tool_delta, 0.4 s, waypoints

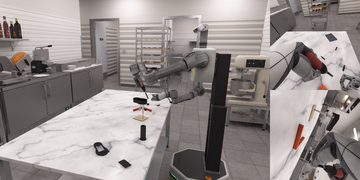R 171 561 1842, -83 25 50, -53 -6 -85, 0, tips 19 46 122, 20 56 123, 7 48 69, -11 46 61. L 68 425 1875, 42 91 -2, 21 -12 -97, 26, tips 15 -30 134, 27 -75 136, 7 -70 135, -11 -68 131. Base. Camera 1424, 0 24 97, 100 0 0

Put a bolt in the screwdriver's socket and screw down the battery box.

Rt502504498i501496498m500500500 L507502486500500500485t506460482i494534485m500506498r500500500
